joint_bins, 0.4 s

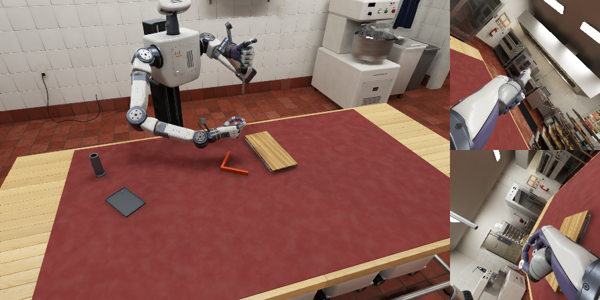R joints 45 37 -60 75 0 37 154, 622 -63 176, -17 96 22, 98 17 3, 0, tips 18 40 105, 19 53 107, 6 45 63, -10 43 56, -22 42 51. L joints 69 4 -47 97 -1 -63 134, 657 -110 493, 54 -84 4, -84 -54 -5, 0, tips 66 -95 79, 22 -45 77, 5 -42 76, -11 -40 75, -29 -45 76. Torso joints 631. Base. Camera 1376 -936 833, -57 57 -59, 71 70 0

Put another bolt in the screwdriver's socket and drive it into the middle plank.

130 125 127 127 128 126 128 0 128 128 128 128 128 128 128 128 128 128 128 128 128 128 128 128 128 128 128 128 128 128 0 128 128 128 128 128 128 128 128 128 128 128 128 128 128 128 128 128 128 128
